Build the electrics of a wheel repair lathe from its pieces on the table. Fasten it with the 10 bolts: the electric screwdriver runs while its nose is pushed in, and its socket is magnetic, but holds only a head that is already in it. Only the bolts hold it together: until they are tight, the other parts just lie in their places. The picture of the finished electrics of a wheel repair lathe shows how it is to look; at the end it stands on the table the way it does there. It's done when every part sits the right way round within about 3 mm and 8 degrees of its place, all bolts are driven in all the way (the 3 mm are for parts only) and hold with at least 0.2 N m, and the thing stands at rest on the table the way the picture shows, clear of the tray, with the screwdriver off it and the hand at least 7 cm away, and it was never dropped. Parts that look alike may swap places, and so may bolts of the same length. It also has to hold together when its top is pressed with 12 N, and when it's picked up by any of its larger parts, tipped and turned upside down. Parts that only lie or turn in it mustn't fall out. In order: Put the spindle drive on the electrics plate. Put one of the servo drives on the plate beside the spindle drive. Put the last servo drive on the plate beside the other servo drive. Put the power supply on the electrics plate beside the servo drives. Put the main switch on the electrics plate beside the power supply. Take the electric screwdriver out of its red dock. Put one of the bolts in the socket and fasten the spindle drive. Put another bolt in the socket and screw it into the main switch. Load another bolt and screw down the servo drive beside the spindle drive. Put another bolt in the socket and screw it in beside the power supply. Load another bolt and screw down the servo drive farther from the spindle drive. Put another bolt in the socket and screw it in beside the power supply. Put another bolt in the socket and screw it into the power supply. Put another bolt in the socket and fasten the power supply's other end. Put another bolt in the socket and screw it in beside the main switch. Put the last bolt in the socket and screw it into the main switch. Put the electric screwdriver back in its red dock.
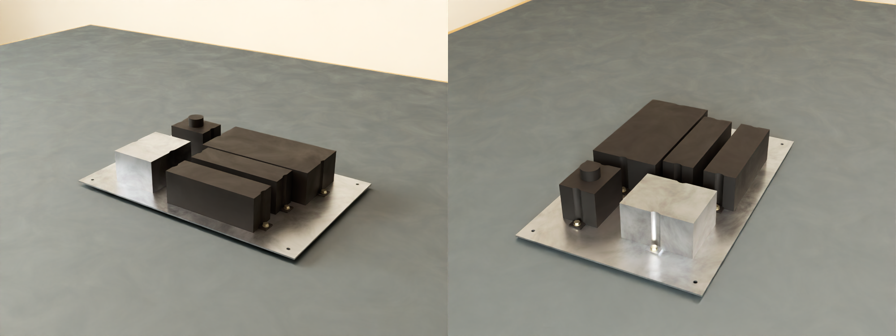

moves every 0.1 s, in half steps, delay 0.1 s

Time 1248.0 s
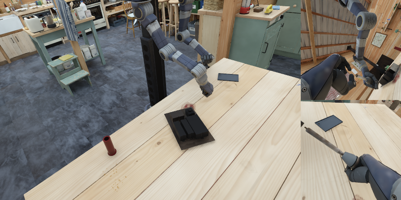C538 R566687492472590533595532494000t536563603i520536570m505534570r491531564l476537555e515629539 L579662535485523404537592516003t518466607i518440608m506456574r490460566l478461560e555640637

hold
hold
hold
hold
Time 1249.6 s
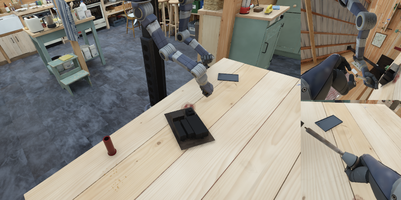C538 R566687492472590533595532494000t536563603i520536570m506534570r491531564l476537555e515629539 L579662535485523404537592516003t518466607i518440608m506456574r490460566l478461560e555640637

hold
hold
Rl504508496
hold
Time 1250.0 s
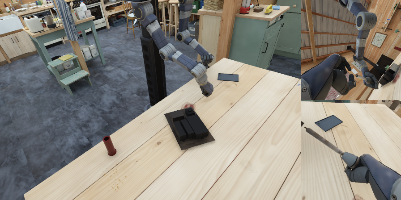C538 R566687492472590533595532494000t536563603i520536570m506534570r491531564l476537555e515629539 L579662535485523404537592516003t518466607i518440608m506456574r490460566l478461560e555640637

hold
Rr498509485
Rm499510491
hold
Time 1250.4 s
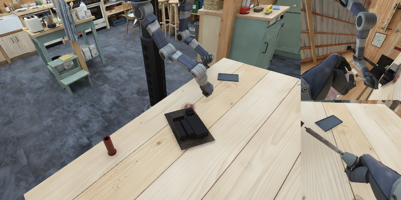C538 R566687492472590533595532494000t536563603i520536570m506534570r491531564l476537555e515629539 L579662535485523404537592516003t518466607i518440608m506456574r490460566l478461560e555640637

hold
hold
hold
Rr499509486
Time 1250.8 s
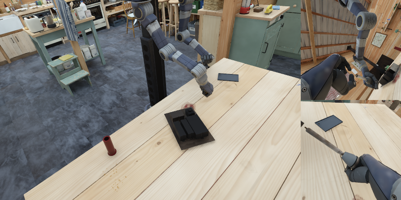C538 R566687492472590533595532494000t536563603i520536570m505534570r491531564l476537555e515629539 L579662535485523404537592516003t518466607i518440608m506456574r490460566l478461560e555640637

hold
hold
hold
hold
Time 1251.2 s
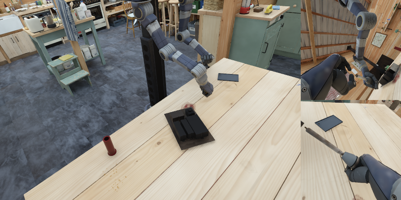C538 R566687492472590533595532494000t536563603i520536570m505534570r491531564l476537555e515629539 L579662535485523404537592516003t518466607i518440608m506456574r490460566l478461560e555640637

Ri500508485
hold
Rr500509485
hold
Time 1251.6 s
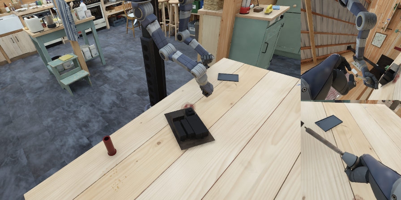C538 R566687492472590533595532494000t536563603i519536570m505534570r491531564l476537555e515629539 L579662535485523404537592516003t518466607i518440608m506456574r490460566l478461560e555640637

Rl504508497
hold
hold
Rm499510490
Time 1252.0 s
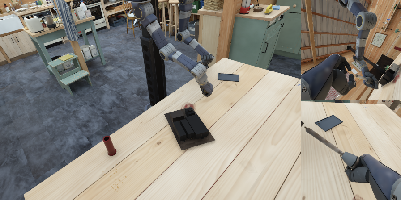C538 R566687492472590533595532494000t536563603i519536570m505534570r491531564l476537555e515629539 L579662535485523404537592516003t518466607i518440608m506456574r490460566l478461560e555640637

hold
hold
Rr499509485
Ri501508486
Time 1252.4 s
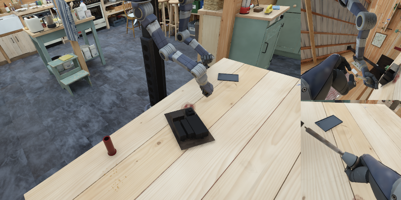C538 R566687492472590533595532494000t536563603i519536570m505534570r491531564l476537555e515629539 L579662535485523404537592516003t518466607i518440608m506456574r490460566l478461560e555640637

hold
Rl503508496
hold
hold
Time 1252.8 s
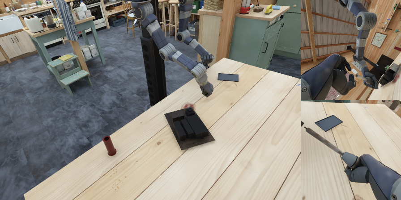C538 R566687492472590533595532494000t536563603i520536570m505534570r491531564l476537555e515629539 L579662535485523404537592516003t518466607i518440608m506456574r490460566l478461560e555640637

hold
hold
hold
hold
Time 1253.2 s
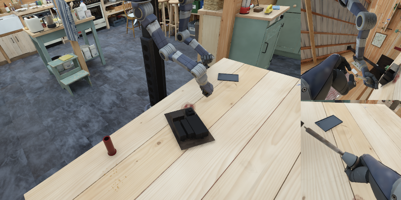C538 R566687492472590533595532494000t536563603i520536570m505534570r491531564l476537555e515629539 L579662535485523404537592516003t518466607i518440608m506456574r490460566l478461560e555640637

hold
Rr498509486
Rm500510491
hold
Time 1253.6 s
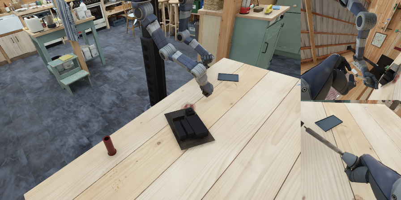C538 R566687492472590533595532494000t536563603i520536570m505534570r491531564l476537555e515629539 L579662535485523404537592516003t518466607i518440608m506456574r490460566l478461560e555640637

hold
hold
Rm499510491r499509485
hold
